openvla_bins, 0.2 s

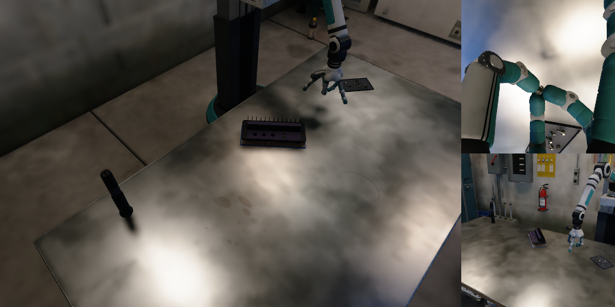R 455 -294 1453, 1 64 77, 51 -66 54, 9, tips 0 -12 130, 95 -31 142, 8 10 131, -8 10 131, -103 -33 138. Base. Camera 973, -1 -65 -76

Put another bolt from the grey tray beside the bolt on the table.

111 136 119 128 167 175 12 128 128 128 128 128 128 128 128 128 128 128 128 128 128 128 128 128 128
